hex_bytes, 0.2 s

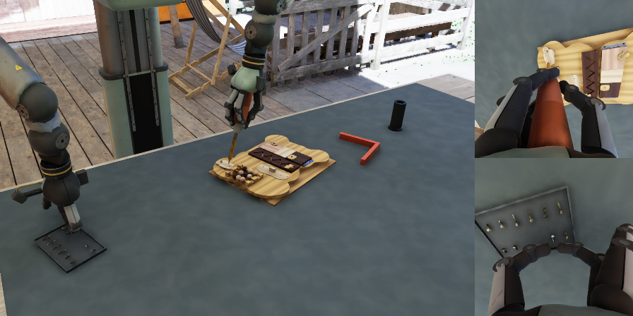R -385 621 772, -2 100 3, -62 -4 79, 8, tips 0 -14 129, 23 98 133, 0 12 131, -23 103 129. L 11 484 1054, -18 98 -11, 83 22 51, 27, tips 0 16 144, 23 0 146, 0 -29 147, -23 -2 146. Base. Camera 644, 0 50 87, 100 0 0

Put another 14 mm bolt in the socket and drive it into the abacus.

80380B815800800800EFB8008008008008008008008008008008008007FC7FF802800800800E79800800800800800800800800800800800800800800800
